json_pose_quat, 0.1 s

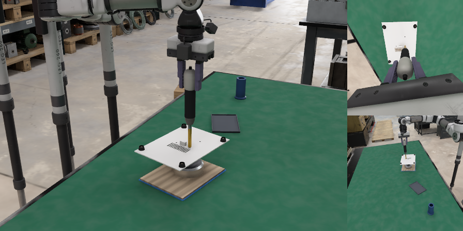R 683 -261 283, 0 0 -100, 100 -1 0, 35. Base. Camera 1153 -1236 670, -43 81 -40, 88 47 -1
{"arm": {"position": [0.683, -0.261, 0.283], "rotation": [0.002, 0.712, 0.702, -0.001], "gripper": 0.035}, "base": [0.000, 0.000, 0.000]}

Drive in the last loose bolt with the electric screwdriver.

{"arm": {"position": [0.682, -0.260, 0.284], "rotation": [0.002, 0.742, 0.671, -0.001], "gripper": 0.000}}
